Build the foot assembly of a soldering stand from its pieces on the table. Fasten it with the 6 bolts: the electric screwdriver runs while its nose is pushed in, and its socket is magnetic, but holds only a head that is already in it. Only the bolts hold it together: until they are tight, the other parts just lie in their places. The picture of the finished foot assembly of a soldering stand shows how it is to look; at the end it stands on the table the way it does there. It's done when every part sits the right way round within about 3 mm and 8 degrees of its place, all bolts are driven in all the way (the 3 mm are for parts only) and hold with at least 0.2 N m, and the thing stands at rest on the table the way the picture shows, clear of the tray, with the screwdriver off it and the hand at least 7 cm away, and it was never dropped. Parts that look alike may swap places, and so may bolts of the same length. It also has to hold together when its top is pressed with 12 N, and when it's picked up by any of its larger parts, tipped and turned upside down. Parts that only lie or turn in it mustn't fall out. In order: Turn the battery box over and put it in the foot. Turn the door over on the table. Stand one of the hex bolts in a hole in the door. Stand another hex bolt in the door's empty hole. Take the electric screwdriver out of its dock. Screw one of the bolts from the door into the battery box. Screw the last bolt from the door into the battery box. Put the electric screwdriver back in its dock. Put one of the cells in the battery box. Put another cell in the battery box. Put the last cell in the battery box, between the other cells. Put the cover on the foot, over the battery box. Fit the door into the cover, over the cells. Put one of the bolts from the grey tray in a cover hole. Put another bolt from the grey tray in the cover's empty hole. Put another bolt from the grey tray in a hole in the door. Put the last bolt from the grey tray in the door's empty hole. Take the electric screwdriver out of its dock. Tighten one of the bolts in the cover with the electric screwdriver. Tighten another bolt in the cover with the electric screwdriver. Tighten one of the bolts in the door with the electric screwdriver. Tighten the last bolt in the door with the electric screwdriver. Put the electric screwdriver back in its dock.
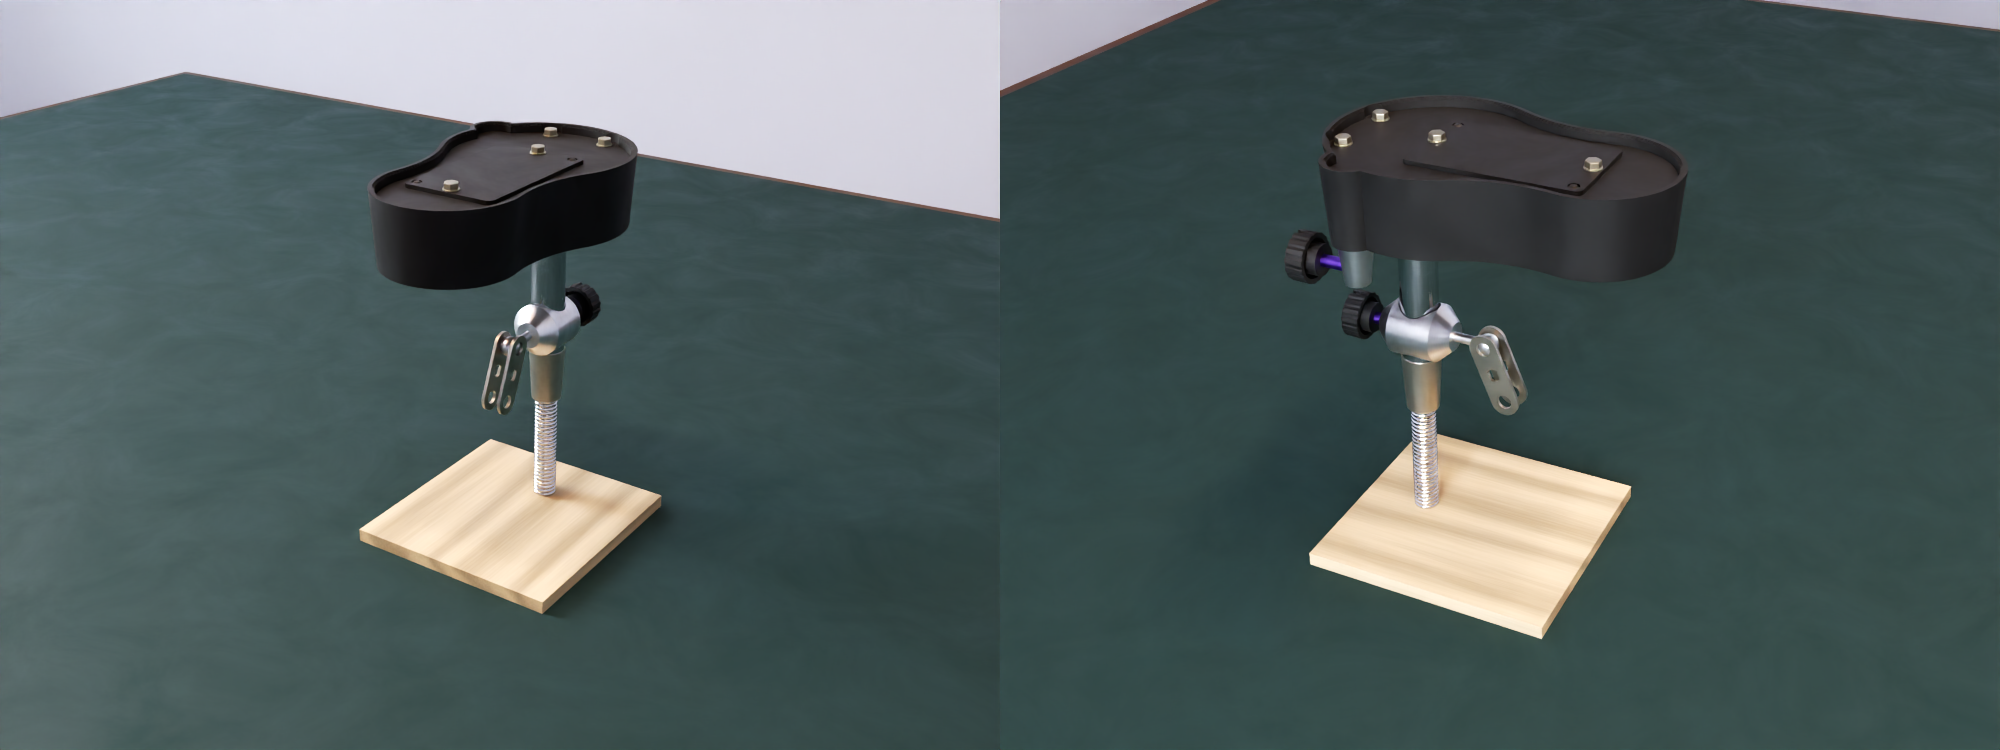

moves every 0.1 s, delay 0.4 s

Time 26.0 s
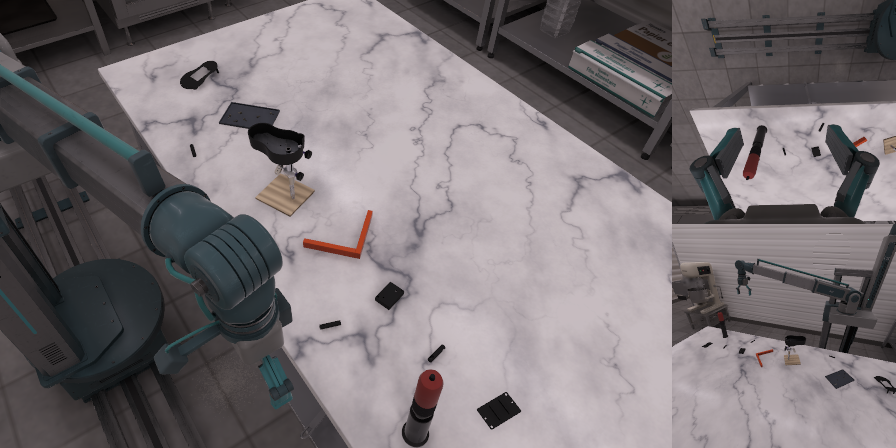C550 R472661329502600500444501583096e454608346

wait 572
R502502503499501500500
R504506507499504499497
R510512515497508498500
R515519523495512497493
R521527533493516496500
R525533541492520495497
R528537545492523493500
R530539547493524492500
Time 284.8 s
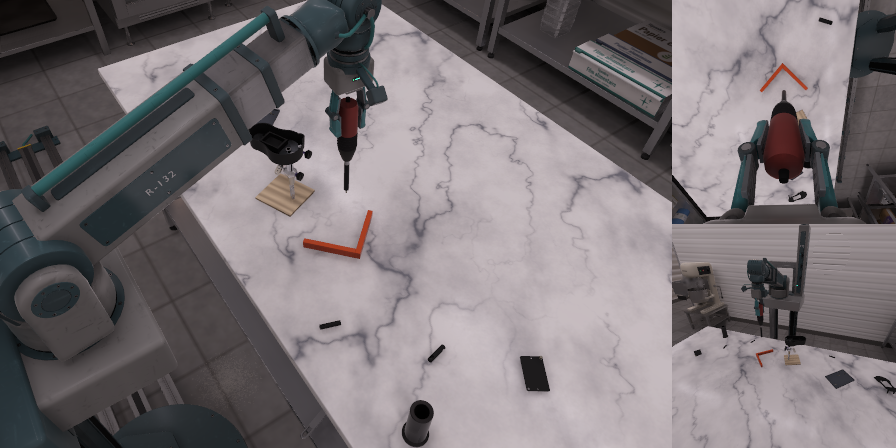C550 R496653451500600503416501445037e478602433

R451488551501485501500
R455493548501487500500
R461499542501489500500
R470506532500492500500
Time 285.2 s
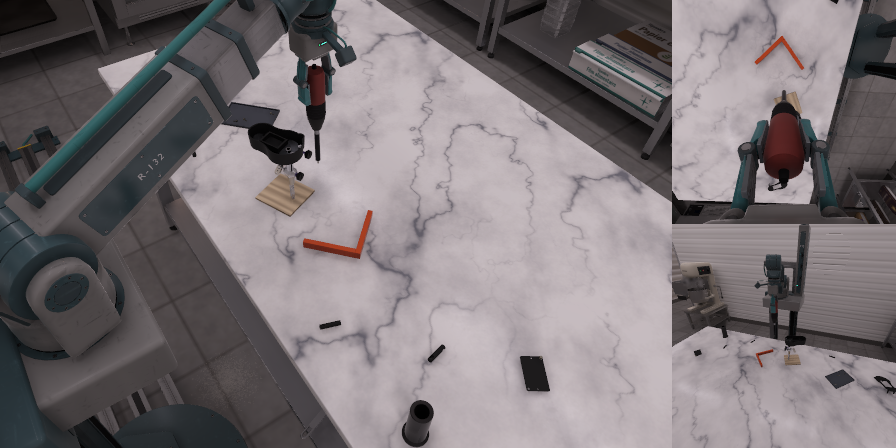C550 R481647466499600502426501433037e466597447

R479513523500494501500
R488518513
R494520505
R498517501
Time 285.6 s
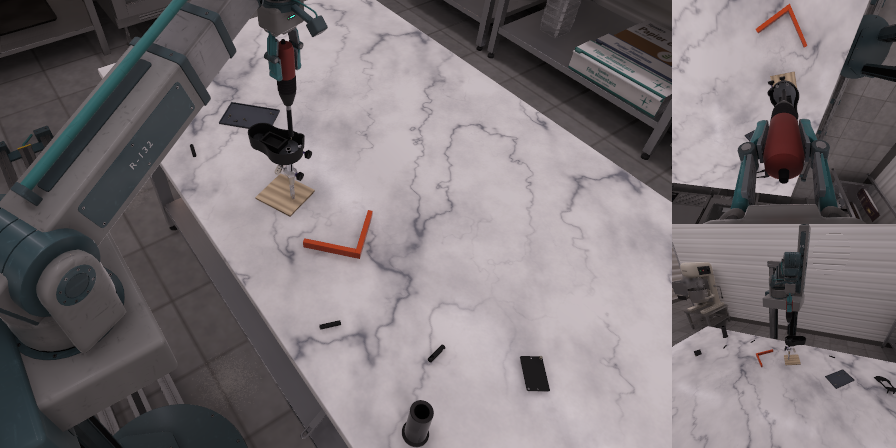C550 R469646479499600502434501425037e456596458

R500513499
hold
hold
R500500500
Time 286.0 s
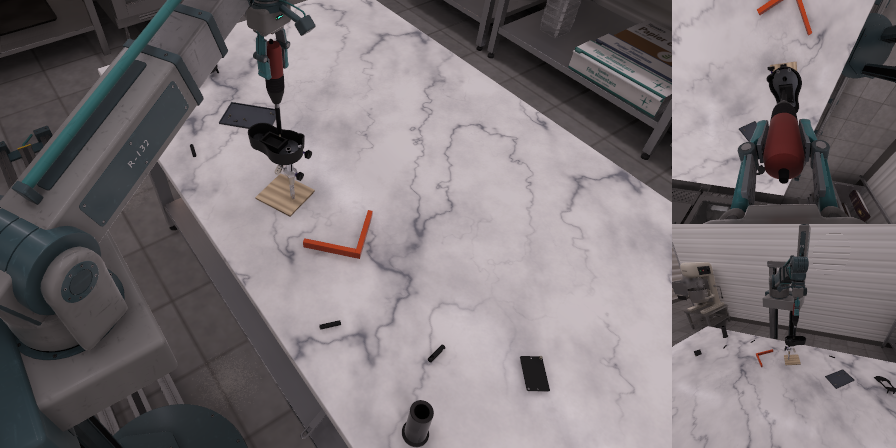C550 R465652483498600502437500422037e454601461

hold
hold
hold
hold
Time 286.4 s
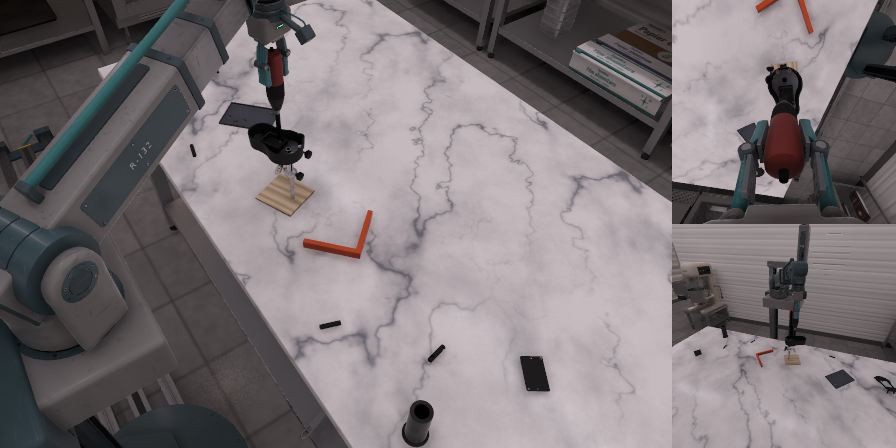C550 R465655483498600502437501422037e454603461

hold
hold
hold
hold
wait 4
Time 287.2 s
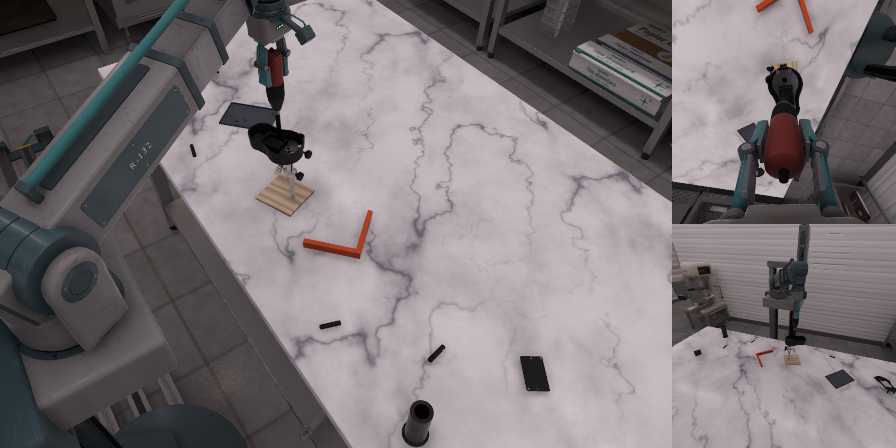C550 R465655483498600502437501422037e454603461

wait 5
R500499499501500499500
R499499498
hold
hold
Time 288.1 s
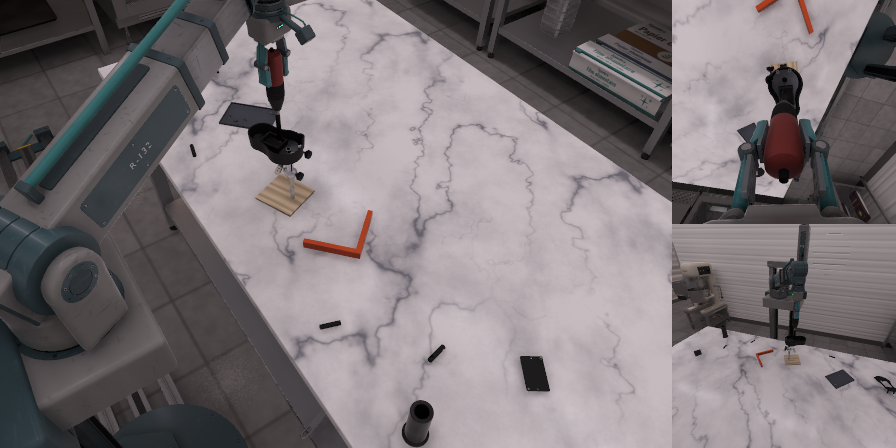C550 R465655483498600502437501422037e454603461

hold
hold
hold
hold
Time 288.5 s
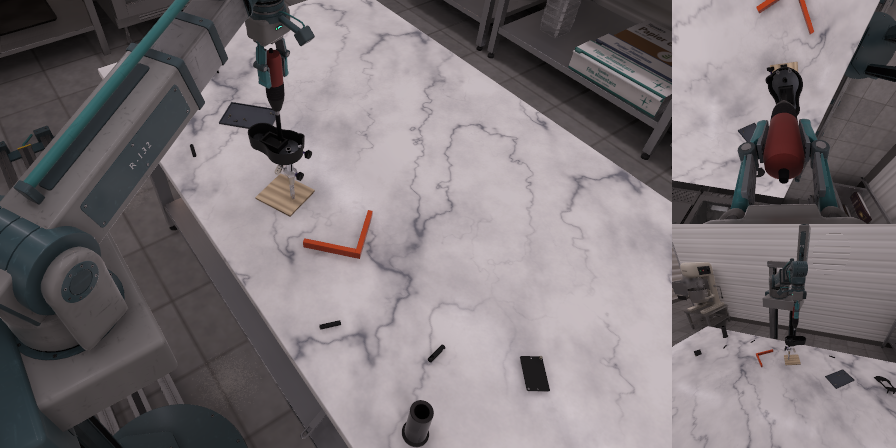C550 R465655483499600503437502422037e453603460

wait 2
R500501500
R500503500
R500506500
R500508499
R500508499
R500506499
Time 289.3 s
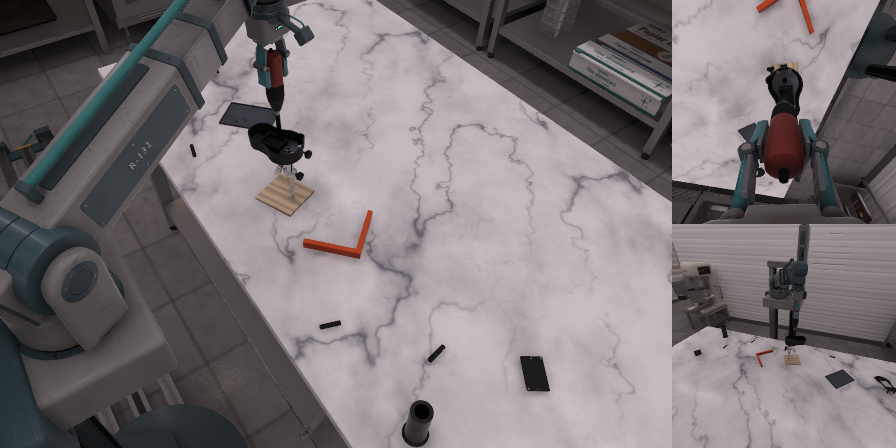C550 R465655483499600503437502422037e453603460

hold
R500499500
hold
hold
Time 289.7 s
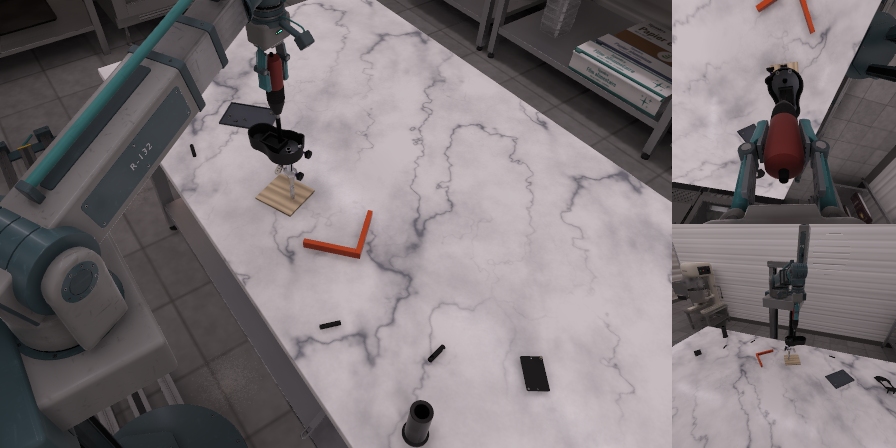C550 R465658483499600503437502422037e453605460

R500499500
hold
hold
hold
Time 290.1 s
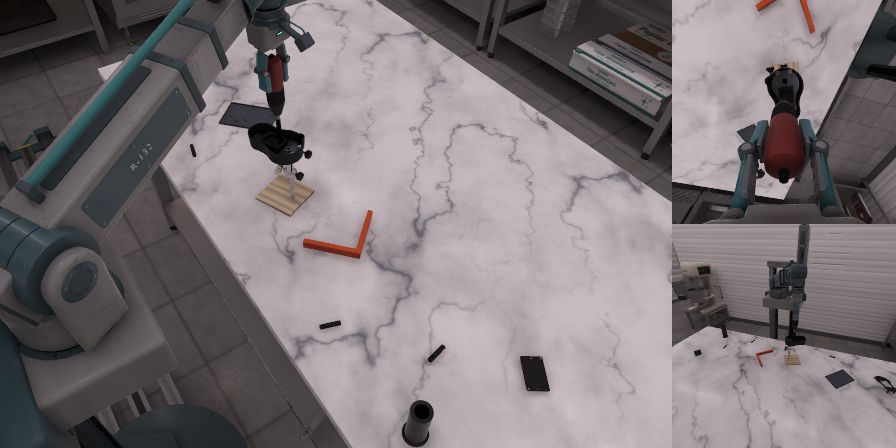C550 R465658483499600503437502422037e453605460

R500500500
R500501500
R500502500
hold
R500503500
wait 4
R500502500
hold
R500503500
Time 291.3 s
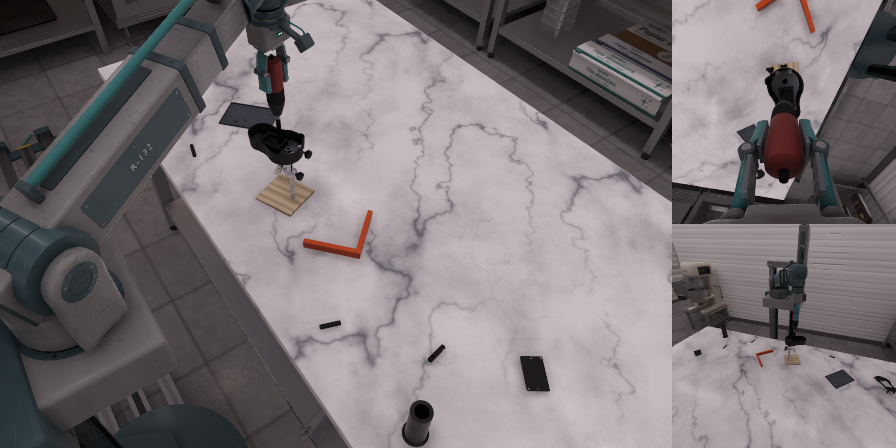C550 R465658483499600503437502422037e453606460

hold
hold
hold
hold
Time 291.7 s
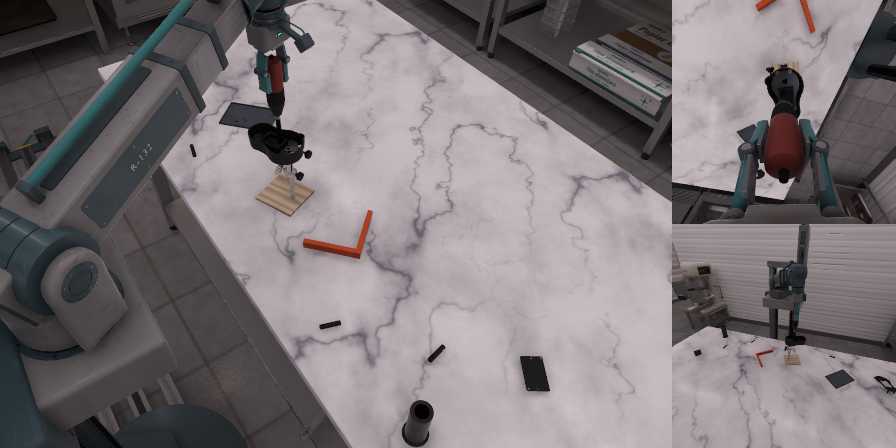C550 R465658483499600503437502422037e453606460

hold
hold
R500503500
hold
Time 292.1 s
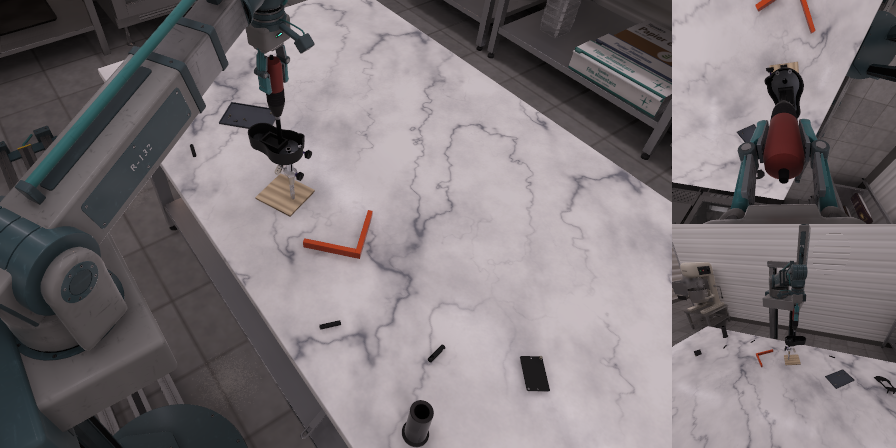C550 R465658483499600503437502422037e453606460

hold
hold
hold
hold
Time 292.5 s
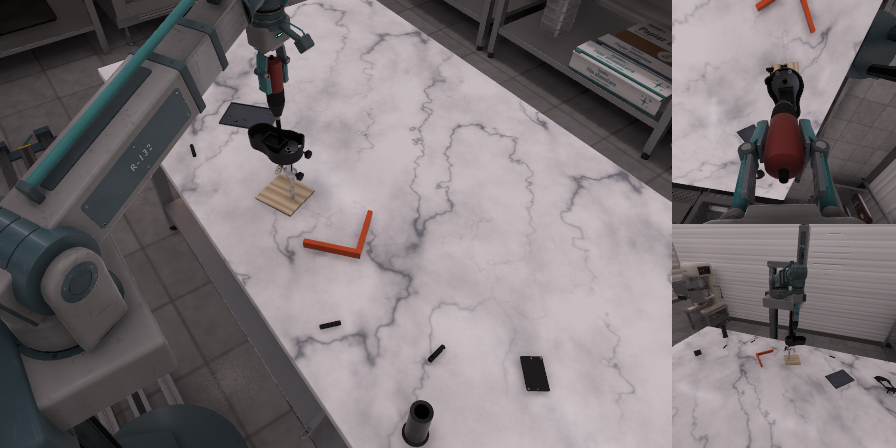C550 R465659483499600503437502422037e453606460

hold
hold
R500503500
hold
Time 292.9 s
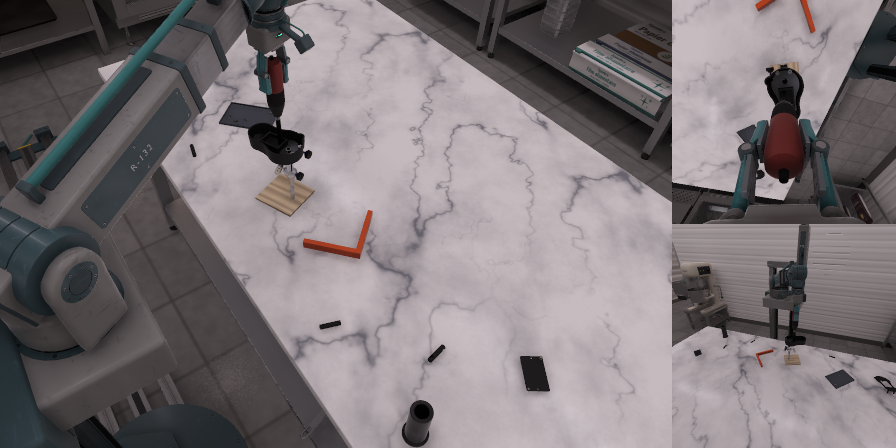C550 R465659483499600503437502422037e453606460

hold
hold
hold
hold
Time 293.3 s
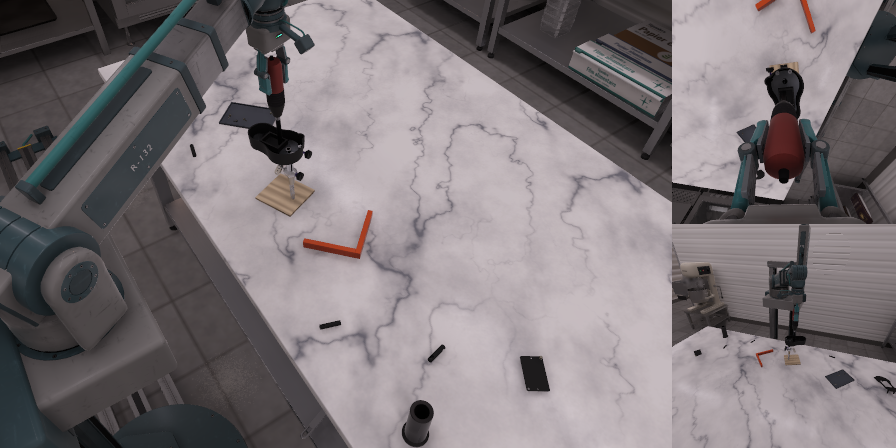C550 R465659483499600503437502422037e453606460

hold
R500503500
hold
hold
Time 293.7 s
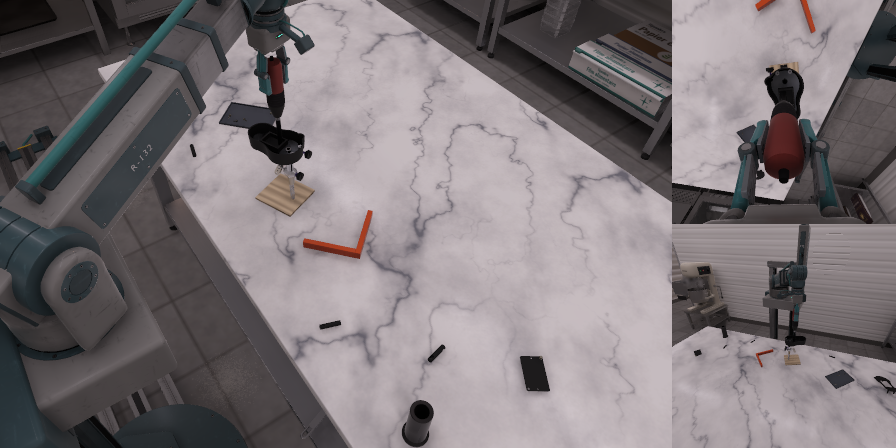C550 R465659483499600503437502422037e453607460

hold
hold
hold
hold
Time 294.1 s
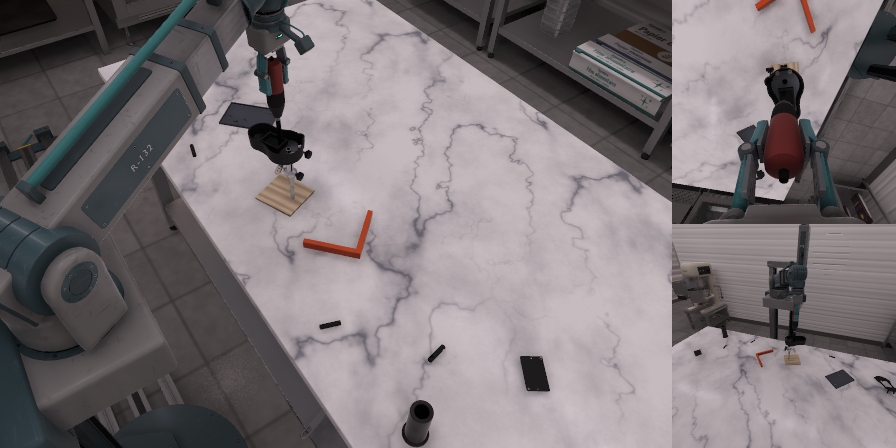C550 R465659483499600503437502422037e453607460

hold
R500501500
R500498500
R500494500
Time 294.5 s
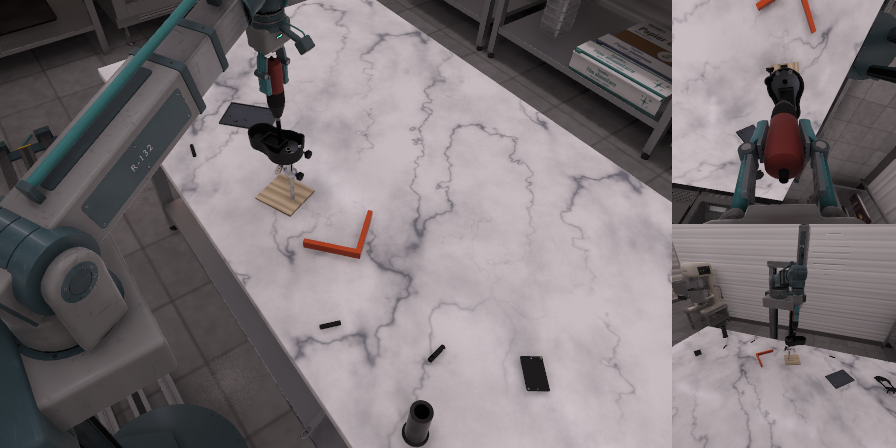C550 R465659483499600503438502422037e453607460

R500488500
R500482500
R500474500
R500474500
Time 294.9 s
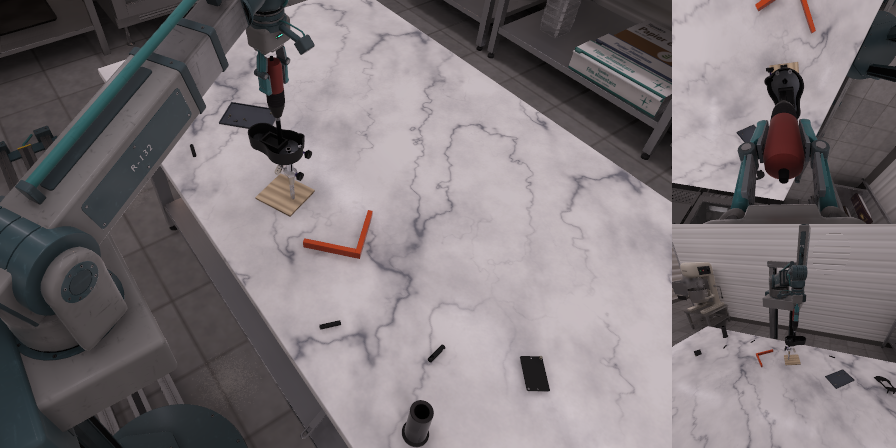C550 R465658483499600503438502422037e453606460

R500478500
R500483500
hold
hold
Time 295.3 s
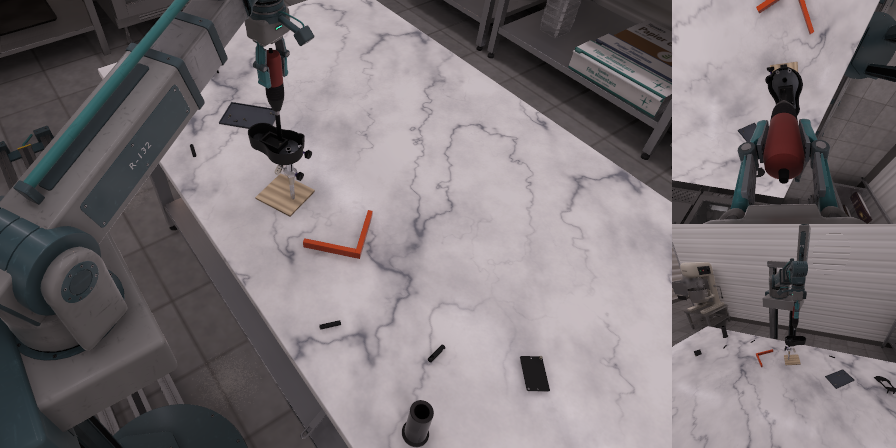C550 R465653483499600503437502422037e453601460

hold
hold
hold
hold
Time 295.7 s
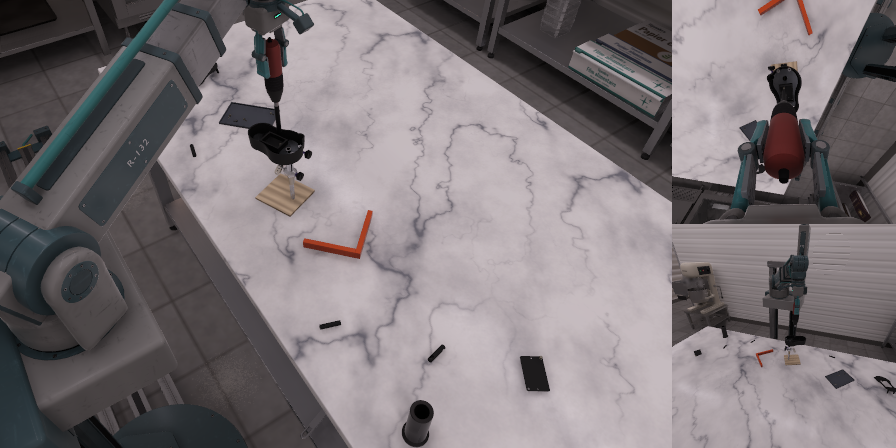C550 R465649483499600503437502422037e453598460

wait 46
R504498496500501500500
R510497491500502500500
R520495483500504500500
R529493475500505500500
R538493467500507500500
R546494460500509500500
R551497456500510500500
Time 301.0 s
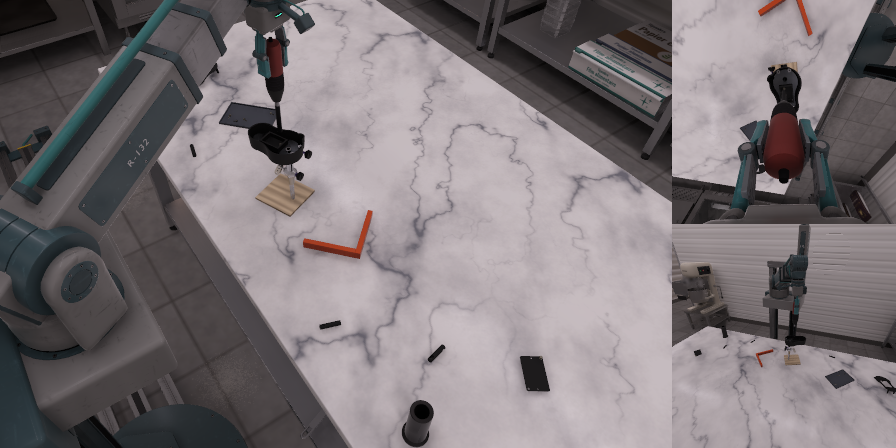C550 R467648481499600503436502423037e455598458

R554501454500511500500
R554507453499511499500
R554512453499511499500
R553516453499511499500
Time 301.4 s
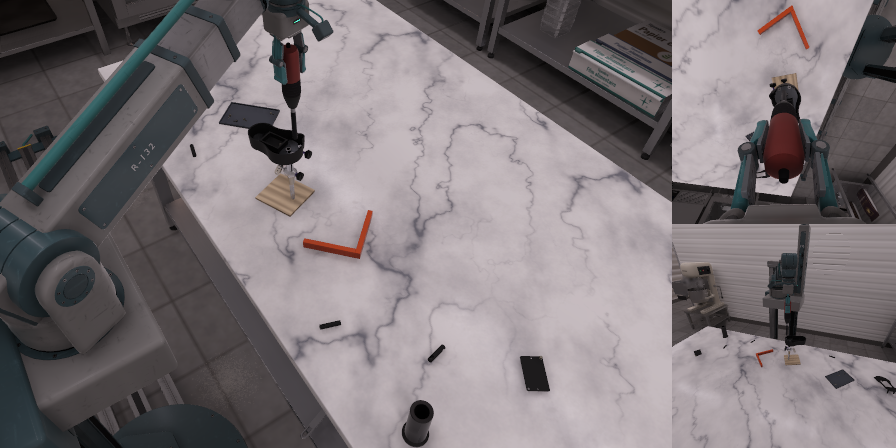C550 R478647472499600504431502428037e466596449

R553518453500511500500
R554518454500511500500
R554517454500510500500
R554517454499510499500
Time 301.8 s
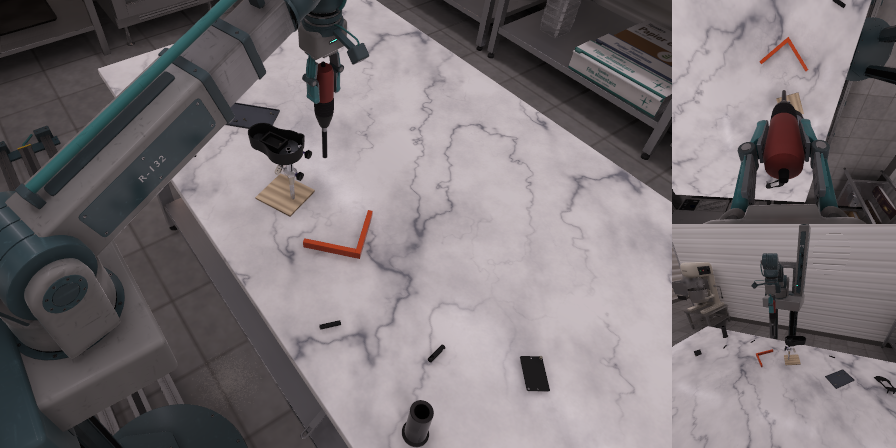C550 R494649457499600503423502436037e479599437

R554518453499510499500
R555518453499510499500
R555519454500509500500
R556519455500509500500
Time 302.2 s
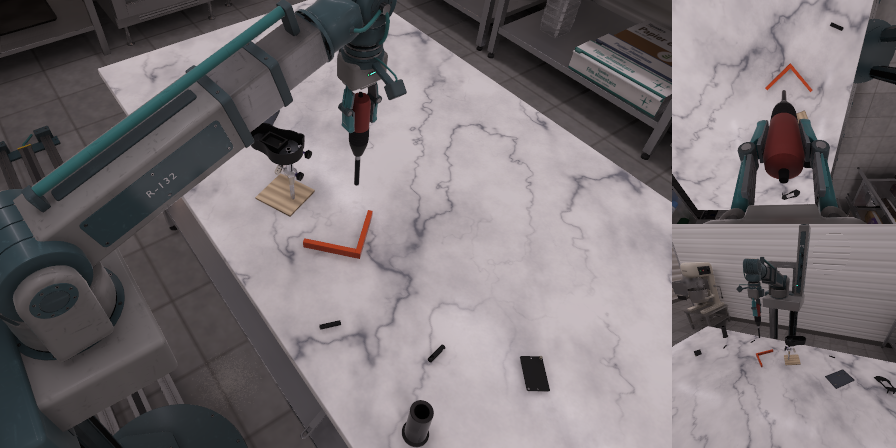C550 R511655443499600504416501445037e493604426

R555520456500509500500
R554521455499508500500
R553522454499508499500
R554521454499507499500
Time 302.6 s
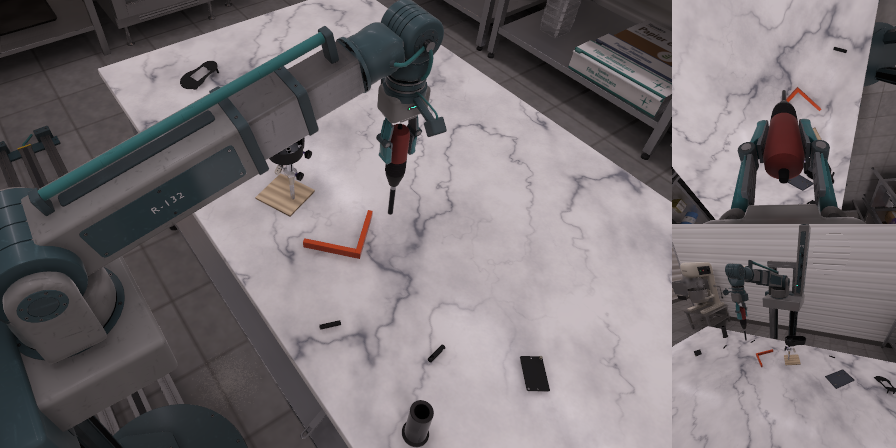C550 R527661429500600503411501454037e508609414

R556520454500507499500
R556519455500507500500
R556519454500507500500
R555519454500507500500
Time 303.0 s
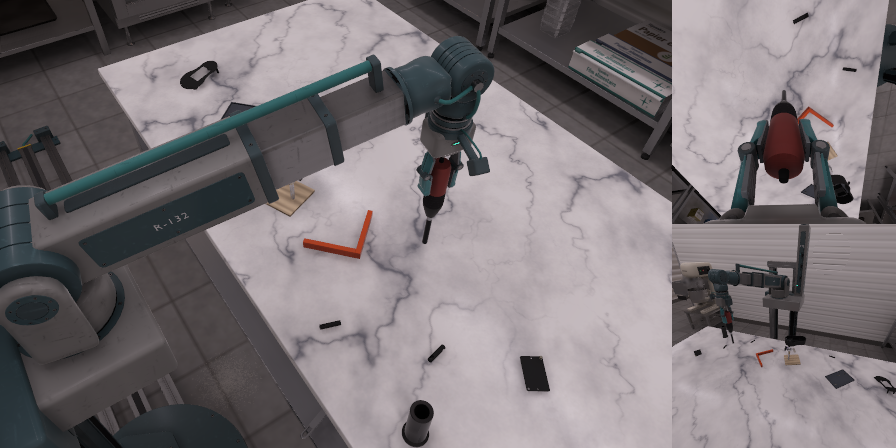C550 R544668415500600503408501462037e523614403

R554518453499506500500
R554518454499505500500
R554519455499505500500
R553520456500505500500
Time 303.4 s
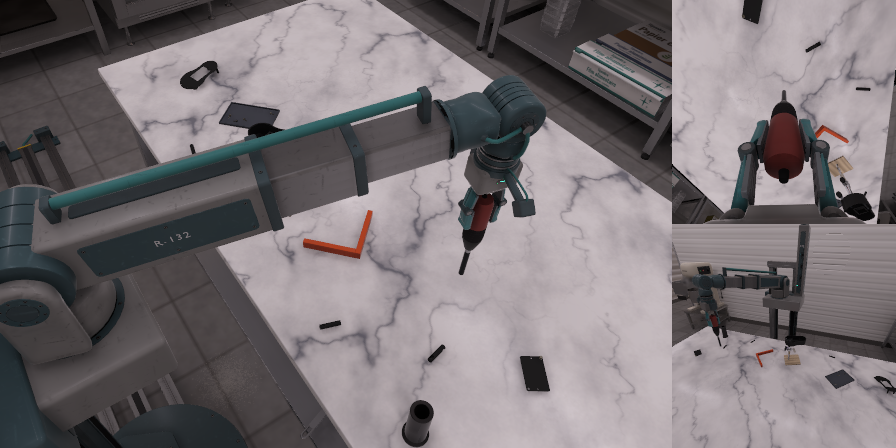C550 R561675401500600503405501469037e539620392

R552519457500504499500
R545519462500504499500
R537518469
R526515478
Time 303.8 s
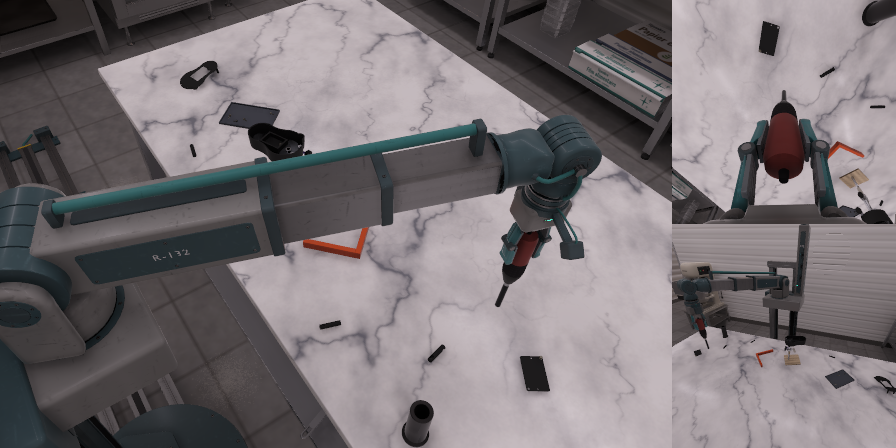C550 R578681387500600503403501475037e555625381

R516511486500501500500
R508507492
R503503497
hold
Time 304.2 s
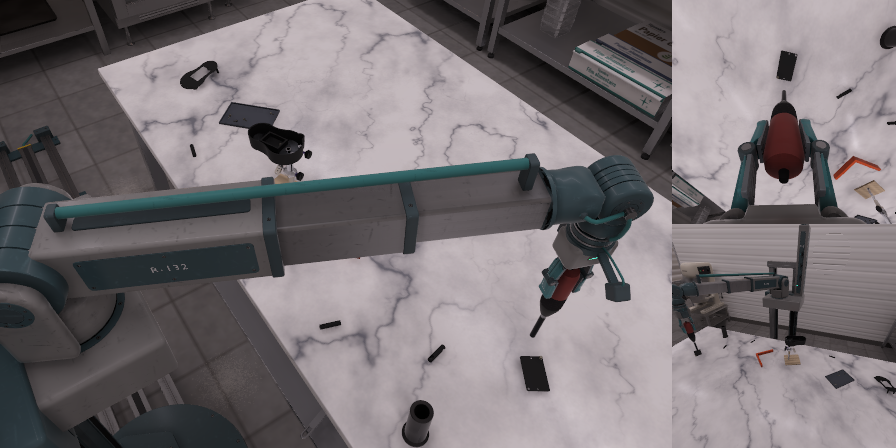C550 R591687376501600503402501478037e567630372

hold
hold
hold
hold
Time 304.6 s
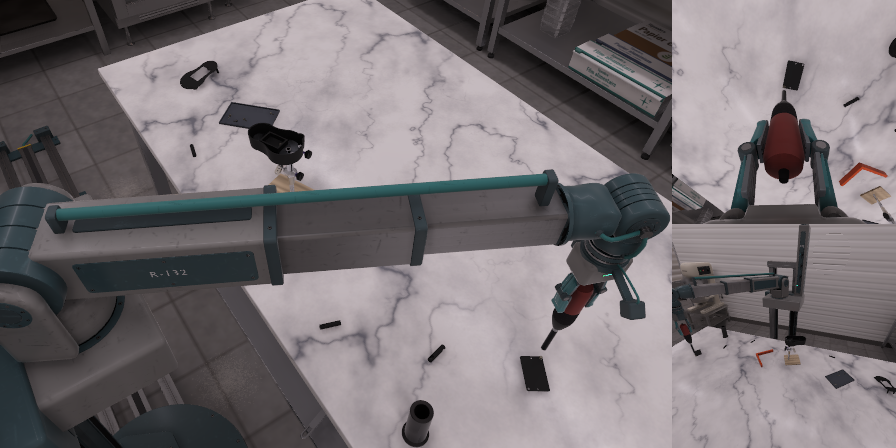C550 R594690373500600503402501479037e569632370

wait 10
R500499500
R500501499
R500504499
R500507498500499500500
R500510497
R500510497
R500508497500499500500
R500505498
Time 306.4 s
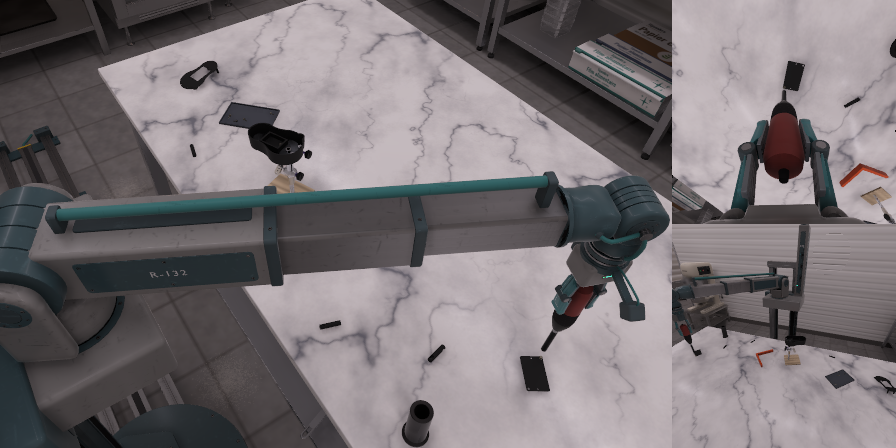C550 R594691373500600503402501479037e569633370

hold
hold
hold
hold
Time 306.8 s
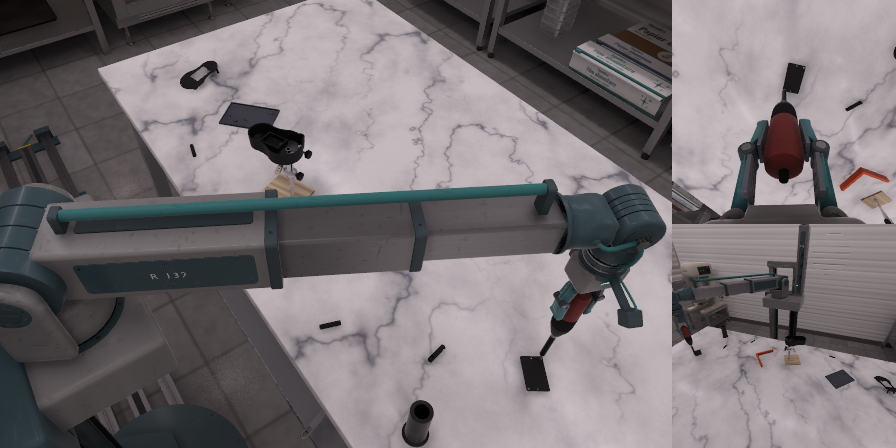C550 R594694372500600503402501478037e569635369

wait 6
R500499501499500500500
hold
hold
hold
hold
hold
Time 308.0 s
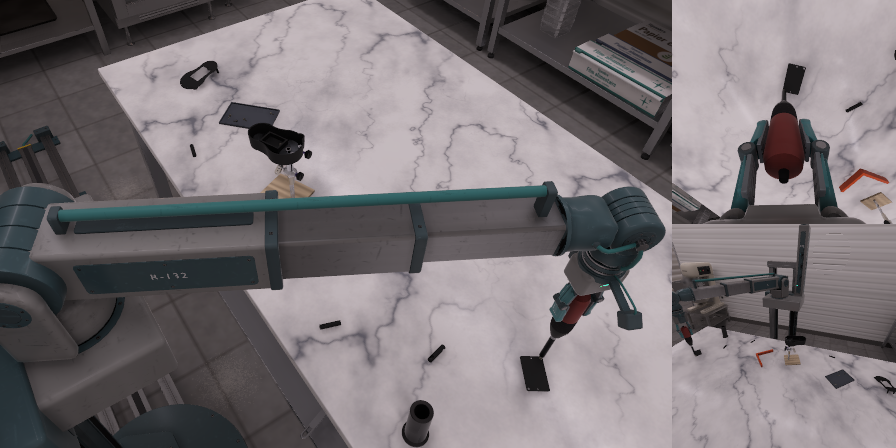C550 R595694372500600503403501478037e569636369

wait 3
R500500500
R500503500
R500505500
R499506500
hold
hold
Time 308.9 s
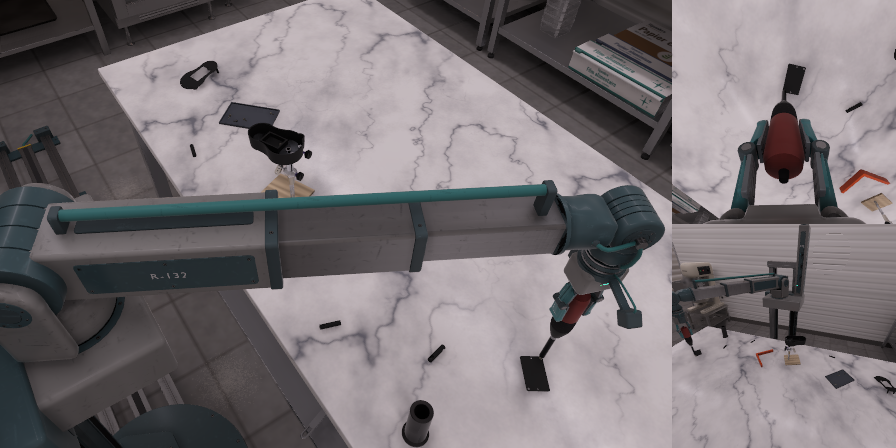C550 R595695372500600502403501478037e569636370

R500499500
hold
hold
hold
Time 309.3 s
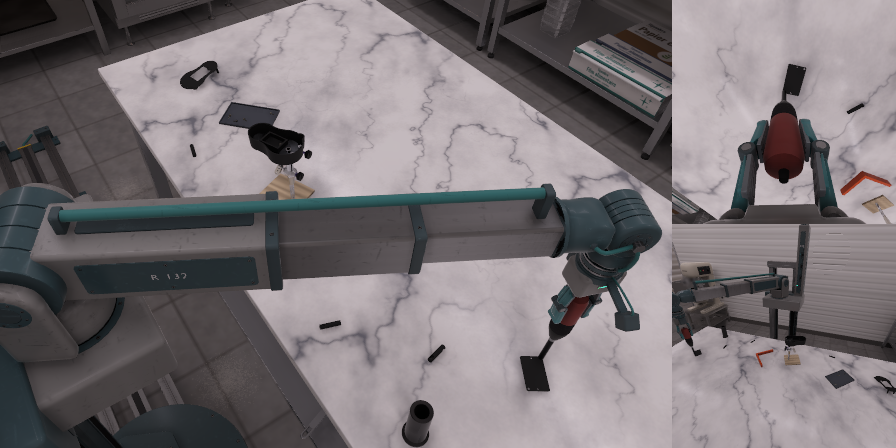C550 R594696372501600502403501478037e569638370

hold
hold
hold
hold
hold
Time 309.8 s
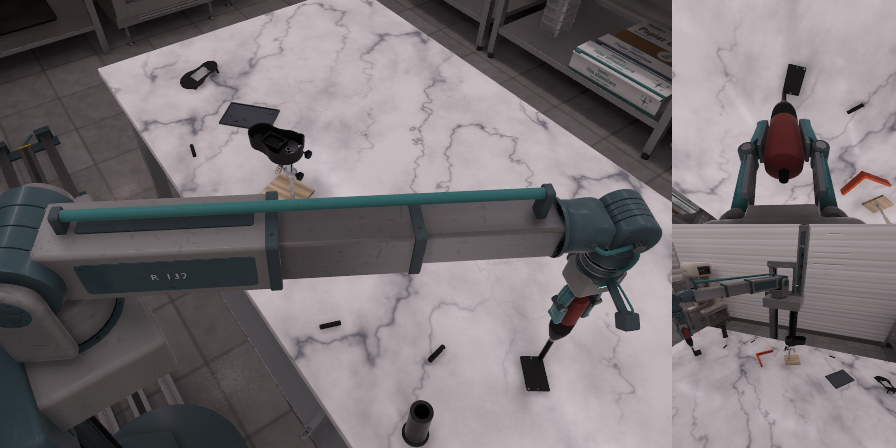C550 R595696372500600502403501478037e569638370

hold
hold
hold
hold
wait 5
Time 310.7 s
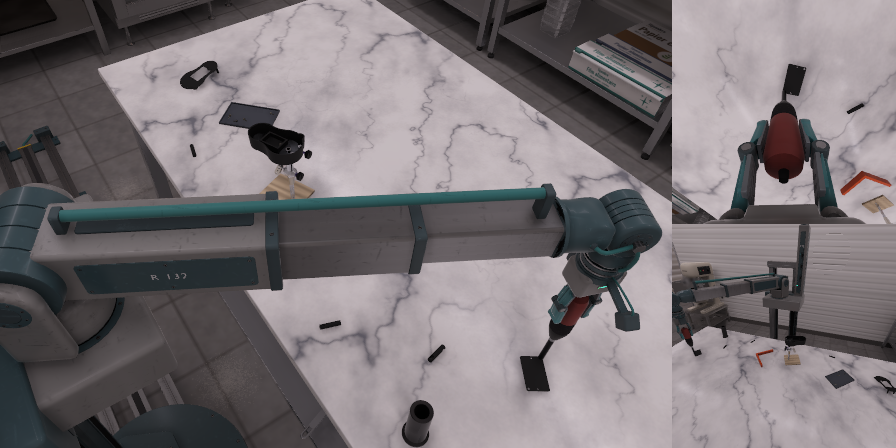C550 R595696372500600502403501478037e569638370

hold
hold
hold
hold
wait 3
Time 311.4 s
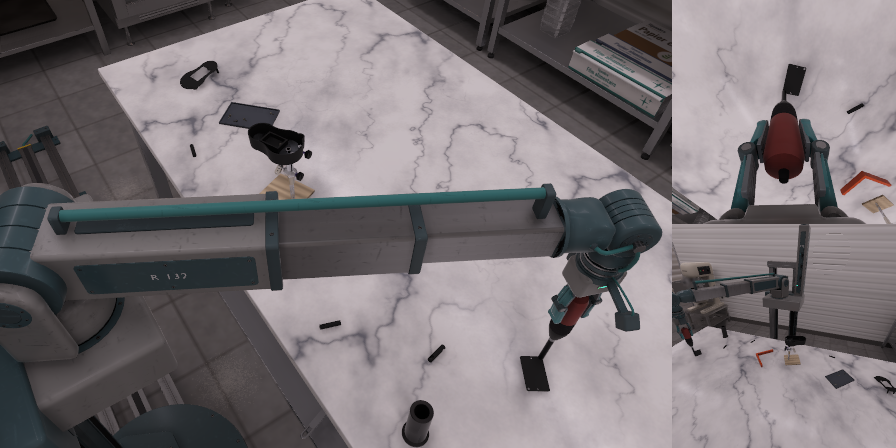C550 R595696372500600502403501478037e569638370

hold
hold
hold
hold
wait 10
